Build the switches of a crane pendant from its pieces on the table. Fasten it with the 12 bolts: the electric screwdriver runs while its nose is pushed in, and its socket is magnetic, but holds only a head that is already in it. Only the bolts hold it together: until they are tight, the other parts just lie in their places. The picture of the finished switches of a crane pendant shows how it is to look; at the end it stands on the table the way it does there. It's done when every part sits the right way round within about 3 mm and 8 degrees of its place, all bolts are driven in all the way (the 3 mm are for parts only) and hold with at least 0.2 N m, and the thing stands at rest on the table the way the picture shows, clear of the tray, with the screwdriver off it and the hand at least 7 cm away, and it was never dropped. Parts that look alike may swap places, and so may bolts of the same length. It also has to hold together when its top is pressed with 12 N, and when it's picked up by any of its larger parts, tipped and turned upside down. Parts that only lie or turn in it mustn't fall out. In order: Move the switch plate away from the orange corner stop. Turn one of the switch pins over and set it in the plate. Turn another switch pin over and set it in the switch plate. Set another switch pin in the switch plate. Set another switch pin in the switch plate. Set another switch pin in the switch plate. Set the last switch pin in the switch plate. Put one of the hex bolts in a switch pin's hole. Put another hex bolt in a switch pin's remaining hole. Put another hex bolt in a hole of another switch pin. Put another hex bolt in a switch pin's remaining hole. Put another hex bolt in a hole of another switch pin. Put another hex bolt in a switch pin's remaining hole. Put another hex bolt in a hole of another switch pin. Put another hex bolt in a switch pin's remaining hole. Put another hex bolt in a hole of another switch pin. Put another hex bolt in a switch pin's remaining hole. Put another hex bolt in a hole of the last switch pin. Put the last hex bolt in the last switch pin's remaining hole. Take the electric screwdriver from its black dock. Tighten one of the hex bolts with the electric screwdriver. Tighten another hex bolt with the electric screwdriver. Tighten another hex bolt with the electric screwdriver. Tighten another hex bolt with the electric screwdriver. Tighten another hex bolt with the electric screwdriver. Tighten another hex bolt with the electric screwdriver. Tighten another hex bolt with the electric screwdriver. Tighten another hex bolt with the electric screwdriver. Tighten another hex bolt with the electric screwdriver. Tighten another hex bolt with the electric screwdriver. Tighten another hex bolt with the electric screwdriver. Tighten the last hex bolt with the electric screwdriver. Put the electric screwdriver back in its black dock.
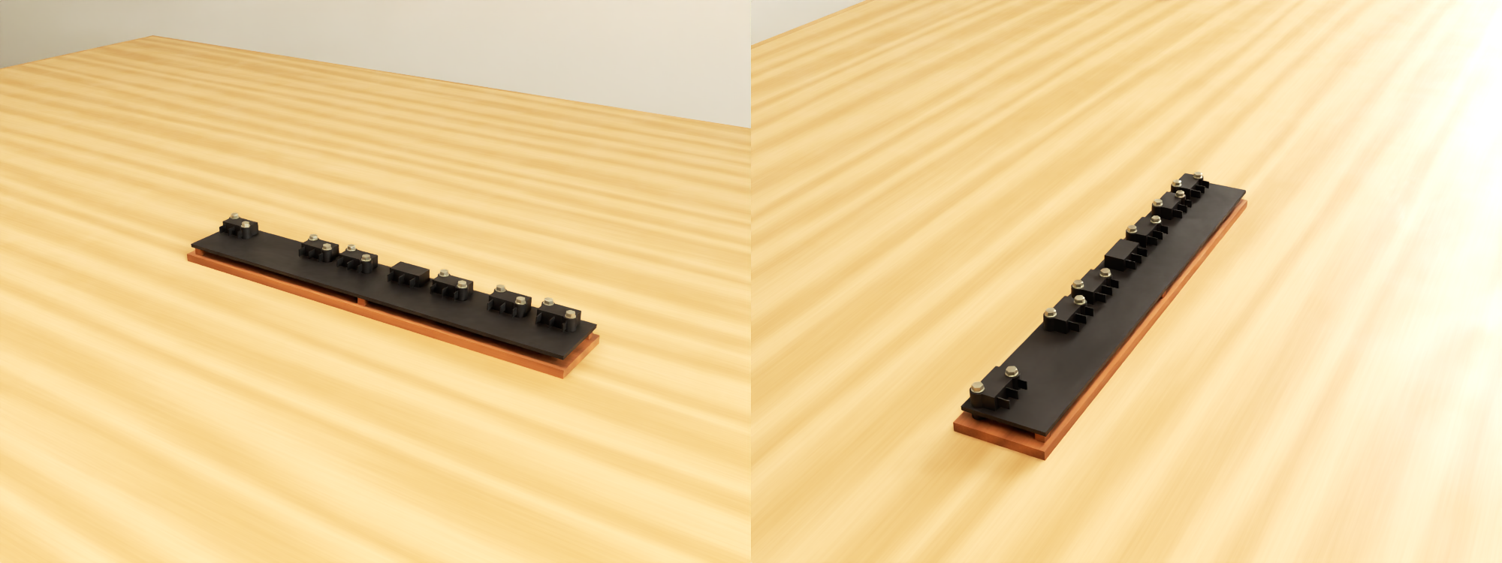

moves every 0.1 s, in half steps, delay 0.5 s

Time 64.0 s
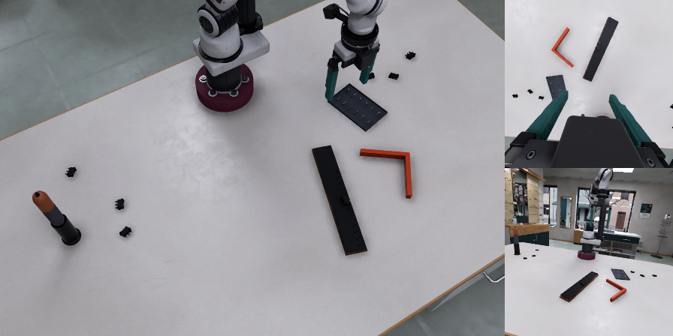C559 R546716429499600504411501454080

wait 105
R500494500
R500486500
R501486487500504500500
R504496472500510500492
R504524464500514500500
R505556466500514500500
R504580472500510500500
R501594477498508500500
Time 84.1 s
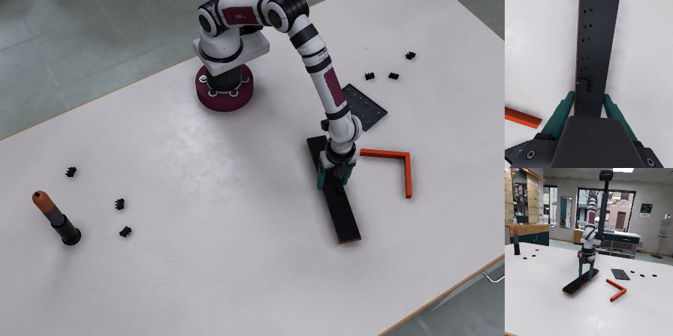C559 R545790413500600503401501483055

R496512509
R499510504
R498508502
hold
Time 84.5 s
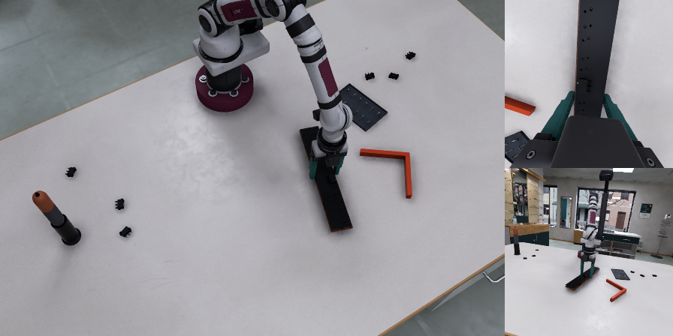C559 R541792420500600503401500483055

hold
hold
hold
hold
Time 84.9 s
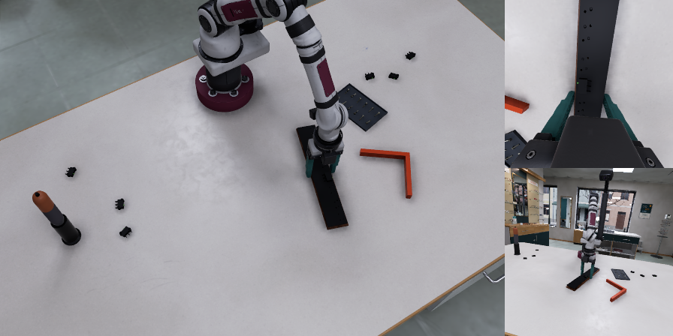C559 R540794422500600503401500483055

hold
hold
R500502500500500500517
hold
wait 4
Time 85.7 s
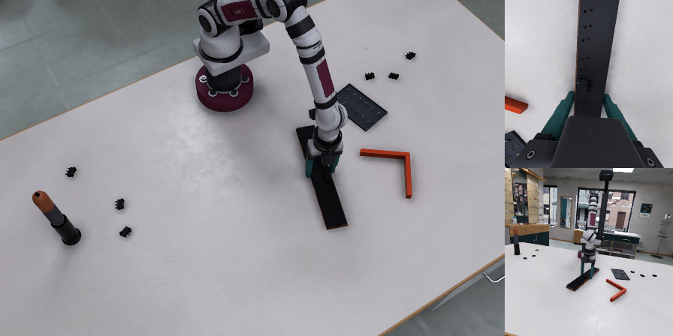C559 R540795422500600504401500483059

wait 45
R502498500
R502490502
R504478507502502502500
R509468521503508505500
R516464537506514507460
R523466556506522511500
R530472571505528515500
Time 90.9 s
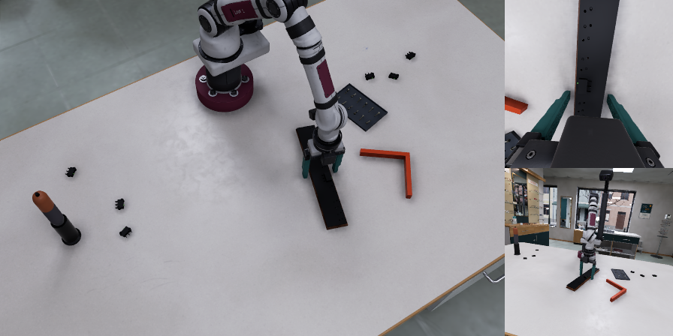C559 R540794422500600503401500483072

R536478582502534520500
R538484588501538522500
R539490592497540525500
R539494592494540528500
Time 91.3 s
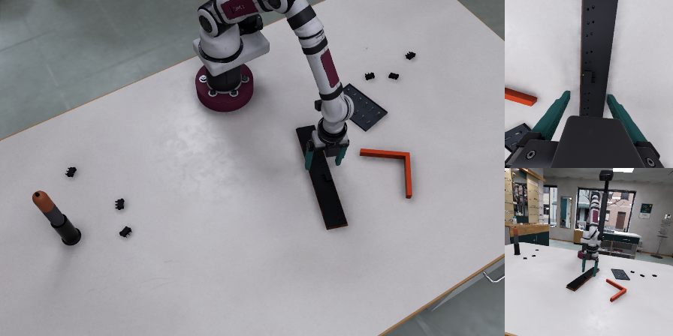C559 R542787428496600506400497491062

R540498588490540529500
R543500583485540526500
R544502580478540523500
R546504578476540520500
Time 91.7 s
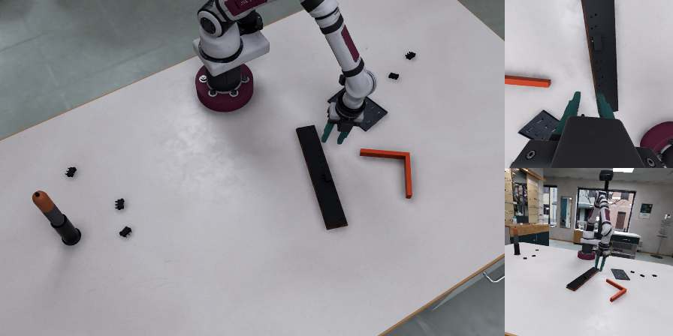C559 R550783446483598509403482516032

R545504576473540516500
R546504578470540513500
R548506580469540507500
R548510580468540503500
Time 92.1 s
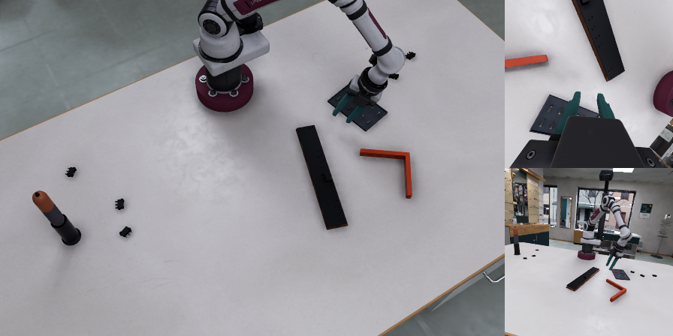C559 R560782465465594506417466545032

R546514580467540501500
R546516578469538499500
R541518573472534494500
R534520562478530493500
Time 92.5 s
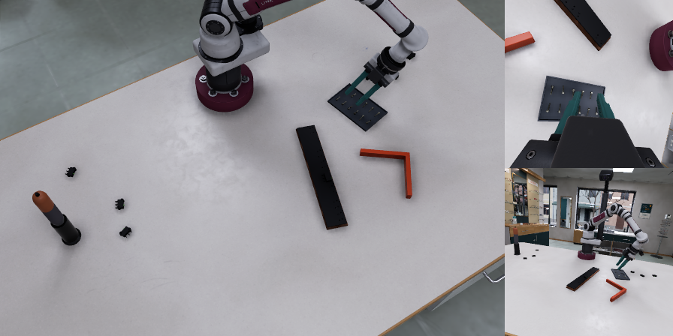C559 R570783481455589498438470573032

R527522547486522493500
R519524533492516492500
R510520518495508495500
R506514507497504497500
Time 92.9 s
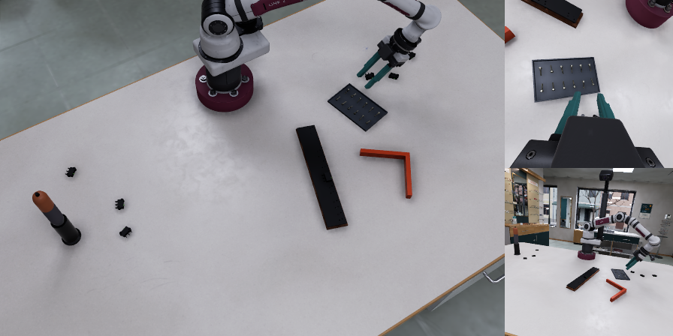C559 R580786498452587490462490592032

hold
hold
hold
hold
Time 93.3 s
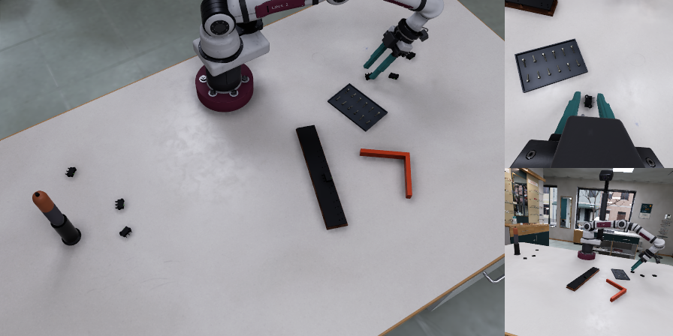C559 R585790507454588487475501597032

hold
hold
hold
hold
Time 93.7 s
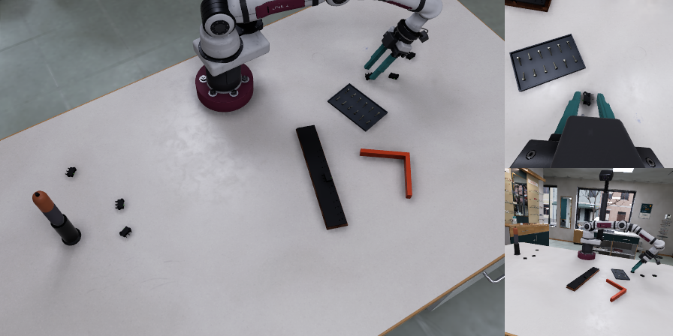C559 R586792507455588487476502597032

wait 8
R502500500
R504502499
R506502501500498500500
R506506501
R502510500
R500510498
R500508500
R500506500
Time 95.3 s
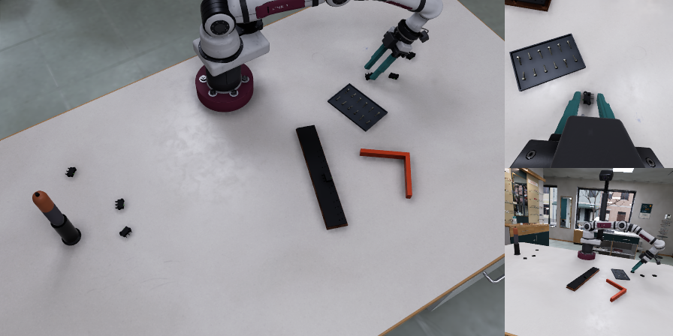C559 R586792507455588487476502597032

R500506500
hold
hold
R502500500500500500497
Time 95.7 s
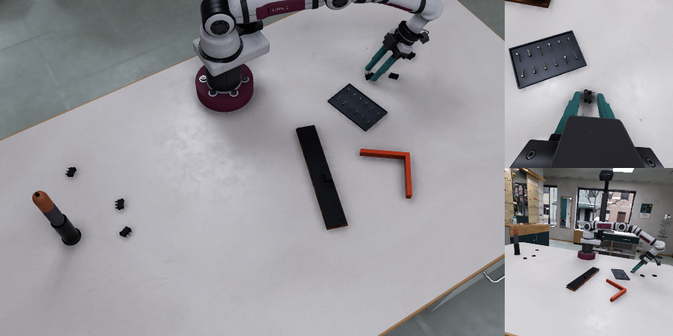C559 R587794507455588487475502597032

R500500500500500500496
R500500500
R500498500500500500497
hold
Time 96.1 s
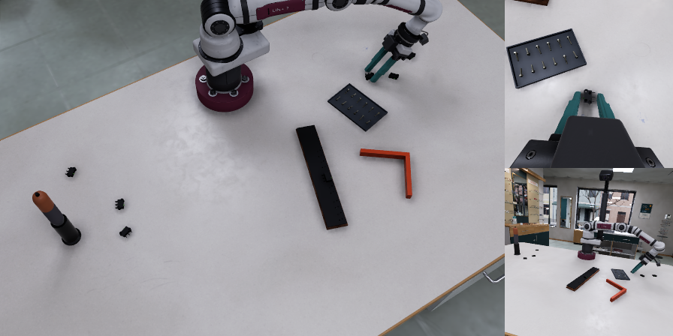C559 R587795507455588487475502597032

R500500500500500500497
hold
hold
hold
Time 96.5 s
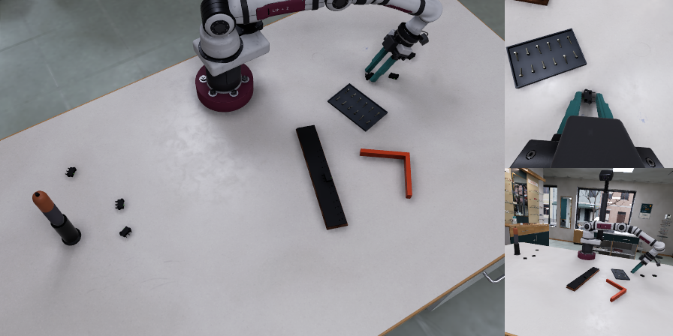C559 R587794507455588487475502597025

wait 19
R500498500
R498492498502500502500
R494482491505500503500
R487474478508500507500
R476468464515500511500
R460470447526500515500
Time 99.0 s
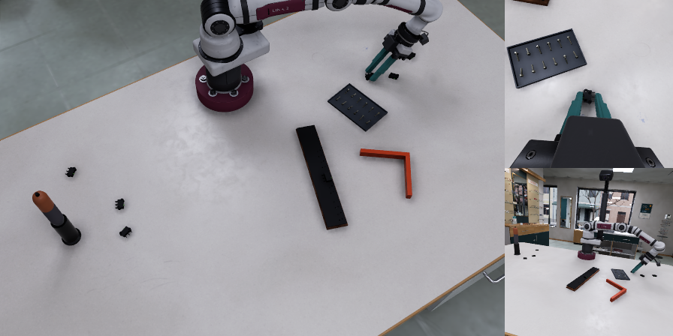C559 R587794507455588487475502597023

R449472434534502515500
R442478425539506512500
R441482419543508509500
R440486415546510502500
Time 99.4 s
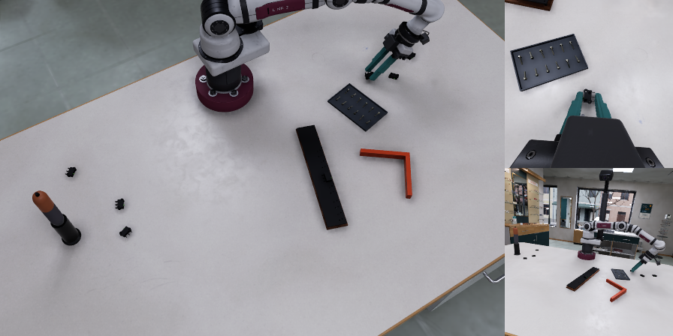C559 R585790504452587491475496597023

R440490413548514496500
R440492413547516492500
R440494415546518486500
R445496418544520478500
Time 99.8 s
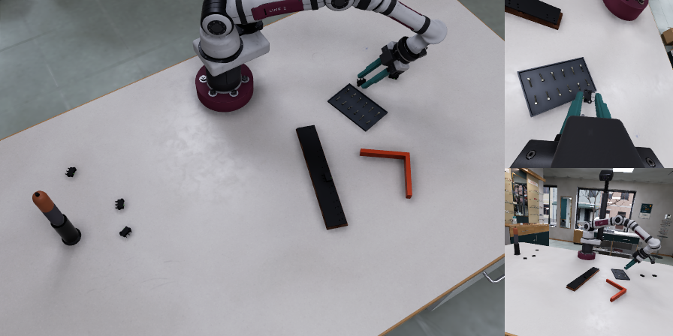C559 R575784490445582515479470593023

R450500421541522471500
R454502422533524466500
R456502422528524461500
R457502424524524458500
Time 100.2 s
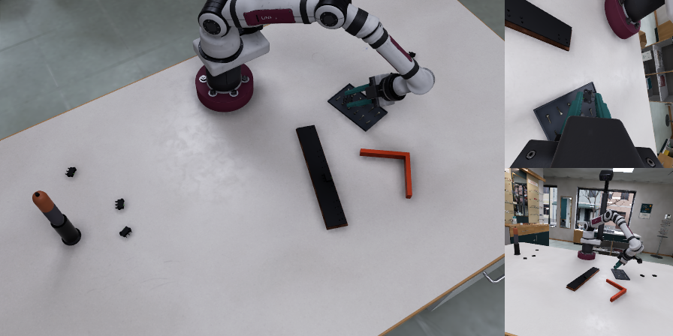C559 R563781471453574548486440579023

R457502425517524455500
R458500421508524453500
R460500419501524451500
R459502417495522450500
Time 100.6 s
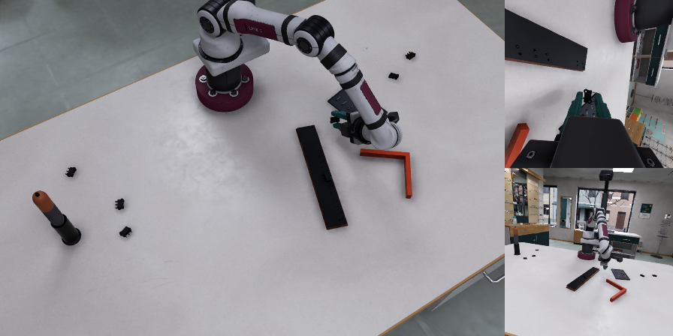C559 R553780453480565573482424562023

R459504417489520451500
R459506415483520452500
R458508411478518454500
R459512409474516455500
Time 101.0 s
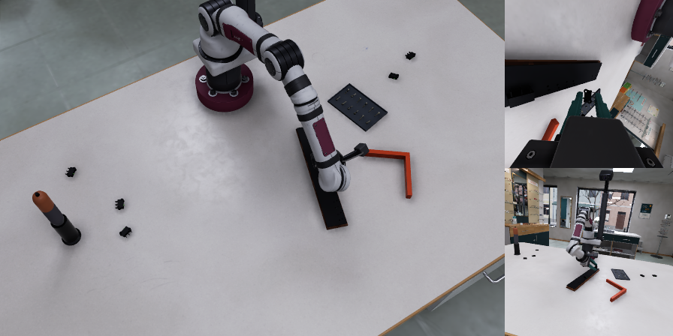C559 R543780436516557580467426559023

R462514410468516458500
R464516418468514464500
R468518429469510472500
R475520444473508479500
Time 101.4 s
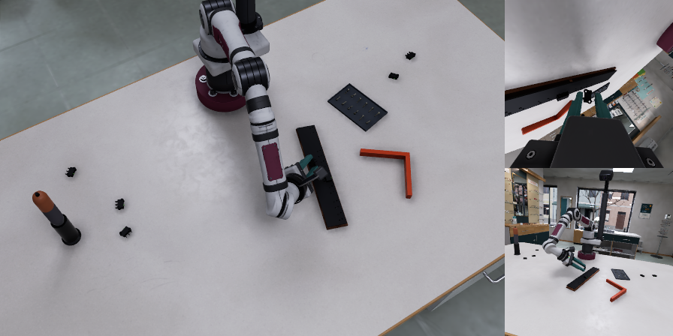C559 R533781418548552571454447571023

R482520457478506484500
R487520470483504489500
R491520479489504494500
R495516487491502498500
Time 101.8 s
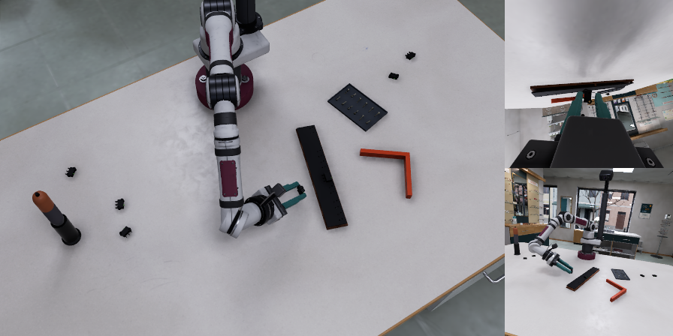C559 R523784398571548552450481585023

R498512492
R500510498
R502508500
hold
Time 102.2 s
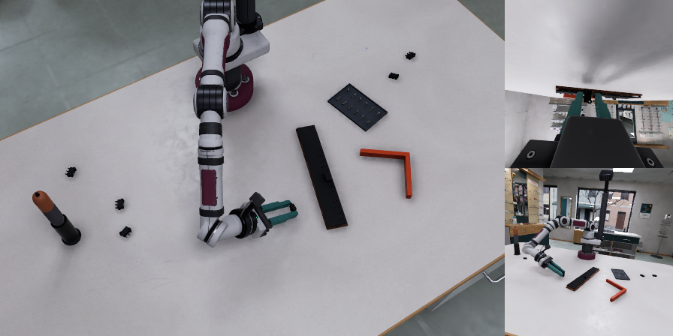C559 R520788392577547544452496588023

hold
hold
hold
hold
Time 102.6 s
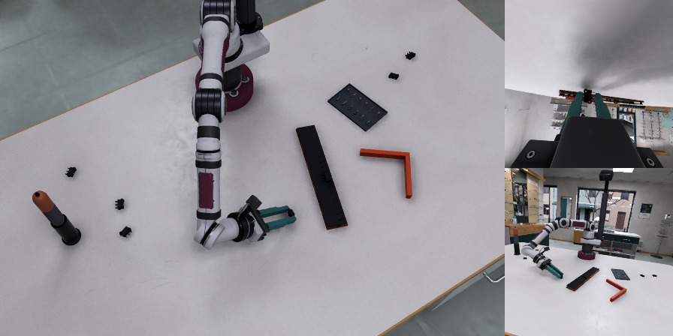C559 R519791391577547542453498588023

R500502500500500500518
hold
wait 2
R502500500
hold
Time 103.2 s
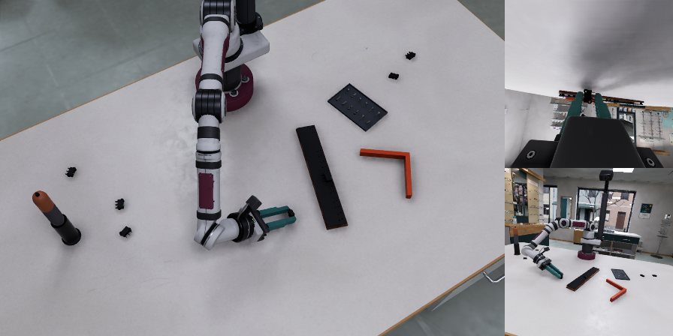C559 R519791391577547543452498588023

R500500500497500503500
R498498500494500510500
R500498500490500519500
R502496500484500530500
R502496502478500538500
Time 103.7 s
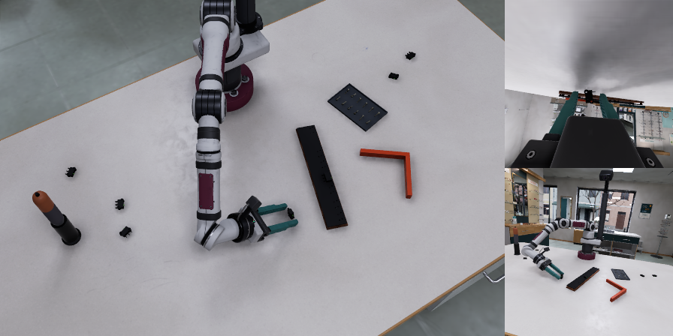C559 R520791391577547543452498588041

R500498502475500544500
R500498500474500549500
R502498500472498551500
R500498500472498551500
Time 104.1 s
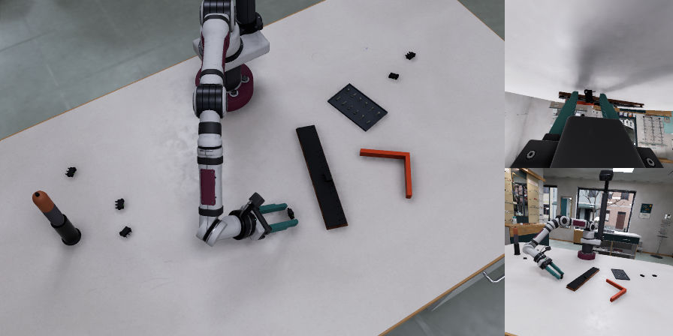C559 R520791391572557539453499588041

R500498500472500549500
R500498498473500547500
R502500500475500544500
R502500500476500542500
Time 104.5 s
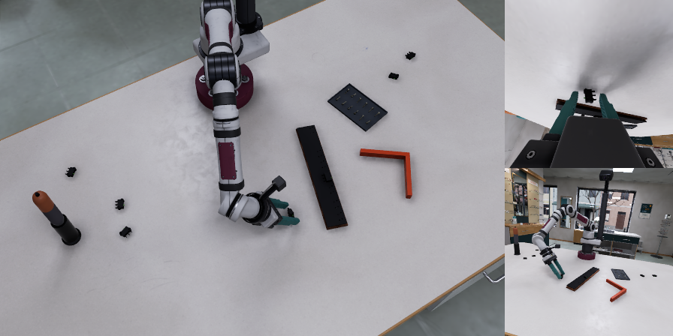C559 R521791392549583526453500589041

R502498500478500540500
R502500500478500540500
R500500500476500542500
R500502500475500544500
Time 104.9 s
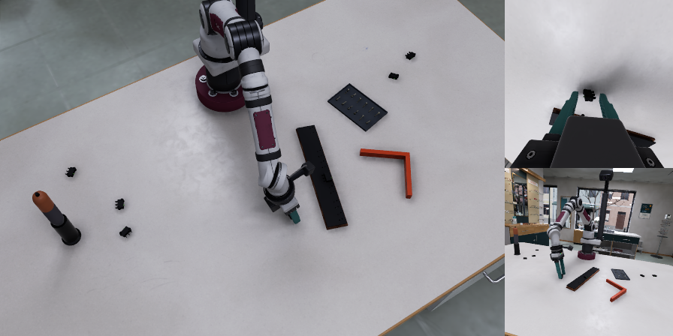C559 R521791392516598508453500588041

R500502500471500547500
R500500498471500545500
R502500498474500541500
R500500498481500533497
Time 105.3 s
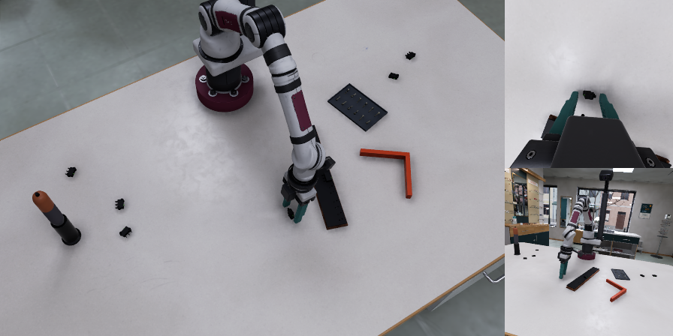C559 R522792393486599492452501588041

R500500500487500525496
R500500500491500516500
R500502500494500510497
R500502500495500507500
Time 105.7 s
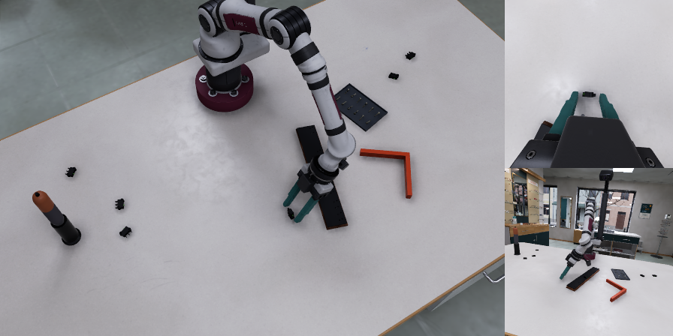C559 R522793393456586473452502588041

R500500500
hold
hold
hold
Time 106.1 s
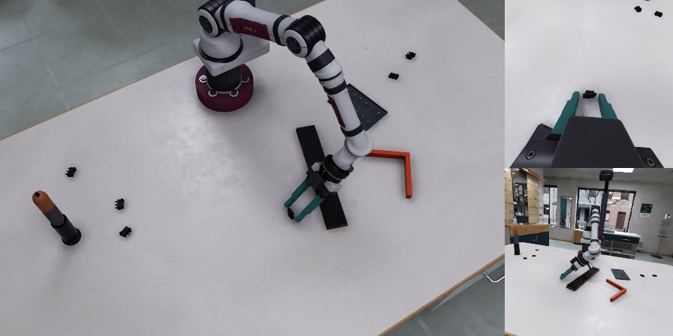C559 R522793393443575466452502587034

hold
hold
hold
hold
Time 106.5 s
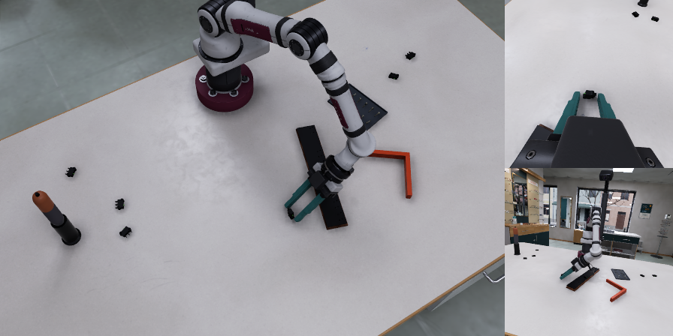C559 R522793393441573465452502587034

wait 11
R500500500500500500497
R500500500500500500496
hold
R500500500500500500497
hold
R500500500500500500497
hold
R500500500500500500497
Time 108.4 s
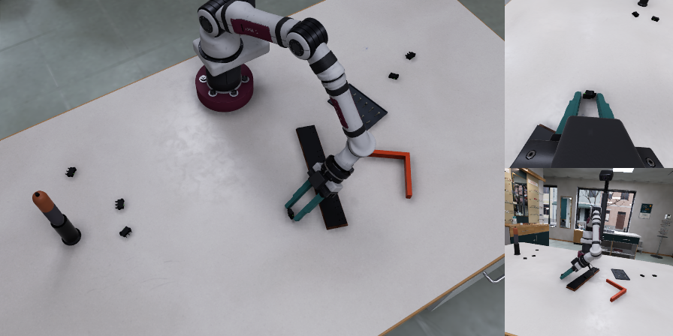C559 R522793393441573465452502587030

hold
hold
hold
hold
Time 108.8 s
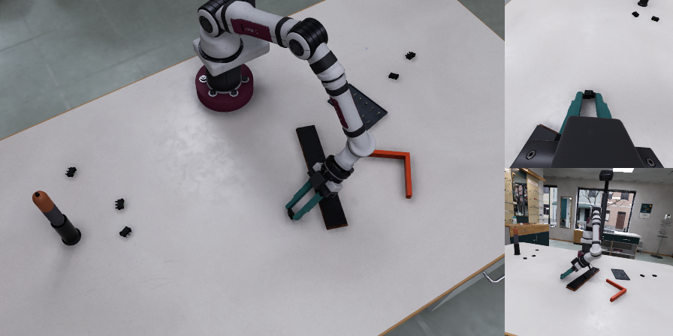C559 R522793393441573465452502587023

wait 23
R500498502
R501492504503498497500
R503486505507496496500
R507484513513492495500
R511484522521486493500
R513482530528480490500
R514484536534478486500
R515486540540476485500
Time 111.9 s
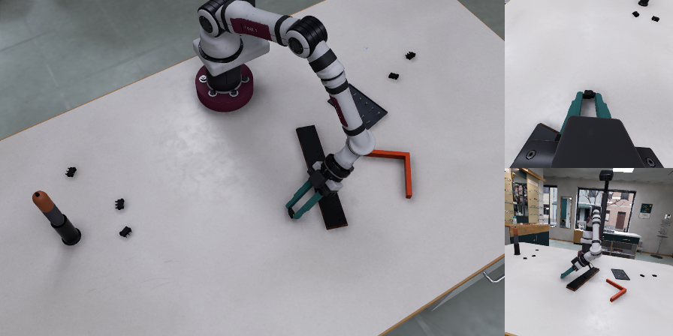C559 R522792393443574466450501587023

R517488541542474485500
R520490543543472482500
R520492543543472482500
R518494543544472484500
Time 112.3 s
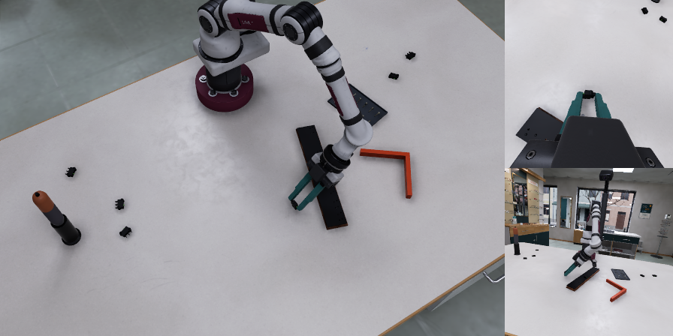C559 R524788399452584474439490578023

R518496543542472485500
R517496541543474482500
R517498541543474482500
R520500543544472484500
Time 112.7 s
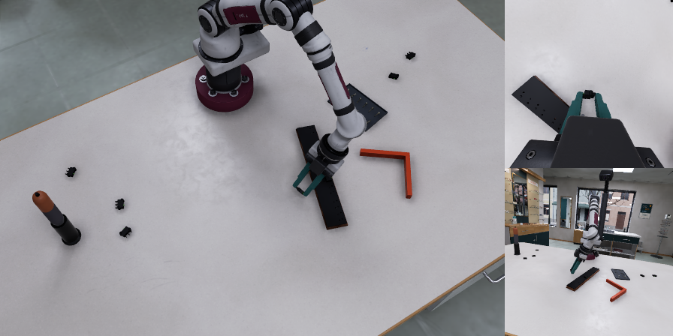C559 R528784408467594493422477559023

R520502543544470484500
R518502543543472482500
R518502543543472482500
R518504543544472484500
